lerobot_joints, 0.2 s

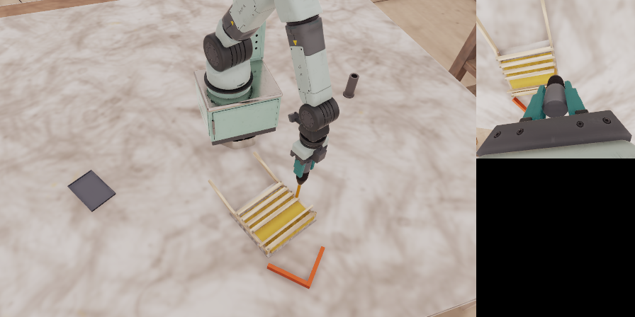R joints -19 29 -1 124 0 28 -3, 372 89 192, -1 -1 -100, -36 93 -1, 36. Camera 901 -280 1010, -59 19 -78, 30 95 0
{"j1.pos": -19.1, "j2.pos": 28.5, "j3.pos": -1.3, "j4.pos": 123.6, "j5.pos": 0.1, "j6.pos": 28.4, "j7.pos": -3.3, "grip.pos": 38}

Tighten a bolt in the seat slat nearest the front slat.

{"j1.pos": -18.0, "j2.pos": 28.4, "j3.pos": -0.5, "j4.pos": 123.7, "j5.pos": 0.9, "j6.pos": 28.4, "j7.pos": -4.4, "grip.pos": 0}
